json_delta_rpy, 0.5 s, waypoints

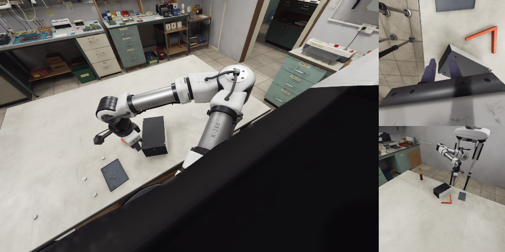R 592 11 201, 1 -1 -100, 95 30 0, 30. Base. Head -32 52. Camera 233 -40 702, 52 -33 -79, -53 -85 0

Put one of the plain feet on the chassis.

{"arm": {"position": {"x": -6.2, "y": 179.5, "z": -67.3}, "rotation": {"roll": 0.4, "pitch": 0.1, "yaw": 17.2}}}
